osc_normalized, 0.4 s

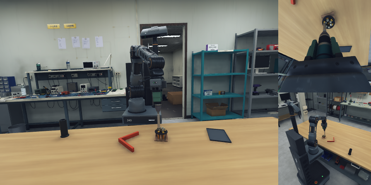R 453 164 223, 10 2 -99, -97 22 -9, 36. Base. Camera 1158 143 369, -98 -11 -15, -10 99 -4

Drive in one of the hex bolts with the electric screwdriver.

[-0.069, -0.001, -0.031, 0.020, -0.070, 0.007, 1.00, 0.000, 0.000, 0.000]
